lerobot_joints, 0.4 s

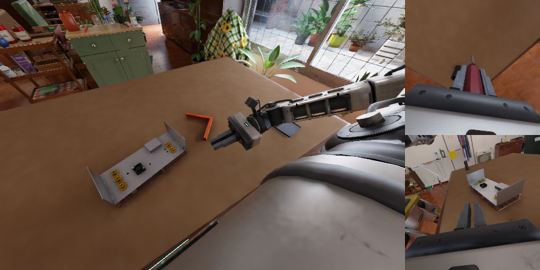R joints 31 94 -72 121 -3 47 -129, 289 -210 120, 18 96 -23, 98 -18 0, 9. L joints 95 78 -74 90 -88 111 -54, 396 473 251, 0 -1 -100, -91 -41 0, 28. Torso joints 347. Base. Head -33 50. Camera 105 -42 455, 54 -35 -77, -55 -84 0
{"right_j1.pos": 31.2, "right_j2.pos": 94.2, "right_j3.pos": -72.4, "right_j4.pos": 120.8, "right_j5.pos": -2.8, "right_j6.pos": 46.5, "right_j7.pos": -128.6, "right_grip.pos": 8, "left_j1.pos": 95.4, "left_j2.pos": 78.2, "left_j3.pos": -73.7, "left_j4.pos": 89.7, "left_j5.pos": -88.5, "left_j6.pos": 111.4, "left_j7.pos": -54.0, "left_grip.pos": 26, "t1.pos": 346.6, "forward.pos": 0.0, "left.pos": 0.0, "turn_left.pos": 0.0, "pan.pos": -33.1, "tilt.pos": 49.9}

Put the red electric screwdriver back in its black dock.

{"right_j1.pos": 31.2, "right_j2.pos": 94.2, "right_j3.pos": -72.4, "right_j4.pos": 120.7, "right_j5.pos": -3.0, "right_j6.pos": 46.6, "right_j7.pos": -128.3, "right_grip.pos": 9, "left_j1.pos": 95.7, "left_j2.pos": 77.5, "left_j3.pos": -72.8, "left_j4.pos": 69.4, "left_j5.pos": -96.9, "left_j6.pos": 111.6, "left_j7.pos": -75.3, "left_grip.pos": 0, "t1.pos": 346.7, "forward.pos": 0.0, "left.pos": 0.0, "turn_left.pos": 0.0, "pan.pos": -33.0, "tilt.pos": 49.9}
